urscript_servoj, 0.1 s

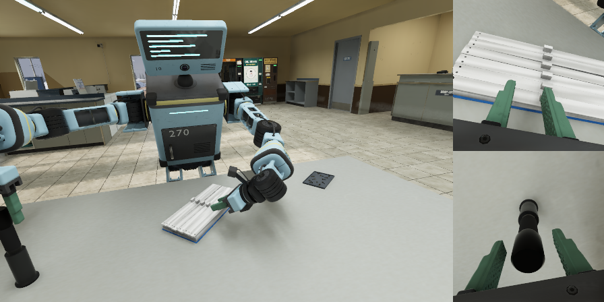R joints 120 47 -79 51 -97 99 9, 623 -489 183, -1 1 -100, -10 -100 -1, 60. L joints 104 9 -84 37 -47 98 -108, 546 35 72, -60 -60 -53, -71 70 0, 34. Torso joints 367. Base. Camera 1173 -84 474, -92 23 -32, 25 97 -4
servoj([2.1027, 0.8263, -1.3767, 0.8877, -1.6897, 1.7356, 0.1524]) # right
rq_move(115) # right
servoj([1.8085, 0.1626, -1.4714, 0.6499, -0.8237, 1.7100, -1.8825]) # left
rq_move(176) # left
set_torso([0.367])
set_base([0.000, 0.000, 0.0000])

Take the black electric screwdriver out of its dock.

servoj([2.0558, 0.8369, -1.3766, 0.9062, -1.6893, 1.6891, 0.1589]) # right
